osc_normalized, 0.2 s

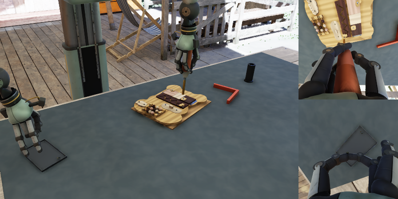R 498 -390 87, 3 34 -94, 89 -43 -12, 0, tips 0 -7 128, 23 86 141, 0 6 129, -23 86 141. L 539 215 205, 3 3 -100, 0 100 3, 27, tips 0 15 144, 23 0 146, 0 -30 147, -23 -1 146. Base. Camera 1332 -454 644, -74 45 -50, 52 85 0

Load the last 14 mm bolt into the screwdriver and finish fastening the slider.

[0.058, 0.107, 0.050, 0.255, -0.108, 0.263, 1.00, 0.000, 0.000, 0.000, 0.000, 0.000, 0.000, 0.000, 0.000, 0.000, 0.000, 0.000, 0.000, -0.020, -0.273, 0.006, -0.114, -0.006, 0.001, 0.81, 0.000, 0.000, 0.000, 0.000, 0.000, 0.000, 0.000, 0.000, 0.000, 0.000, 0.000, 0.000, 0.000, 0.000, 0.000]
